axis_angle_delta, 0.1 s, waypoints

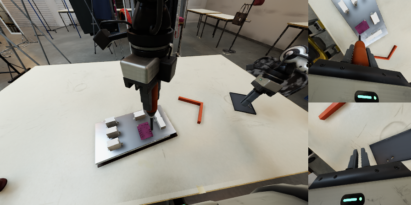R 382 -470 76, -8 34 -94, 75 -60 -28, 10. L 305 -32 230, 1 0 -100, 82 -57 0, 34. Base. Head -8 46. Camera 120 -12 416, 69 -10 -72, -15 -99 0

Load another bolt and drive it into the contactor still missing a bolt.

right position: 1.9 -7.4 -1.0; rotation: -0.75 -0.04 -0.66 19.1
left position: 0.0 0.0 0.1; gripper: 0.0
base: 0.0 0.0 0.0
head: 0.3 0.0
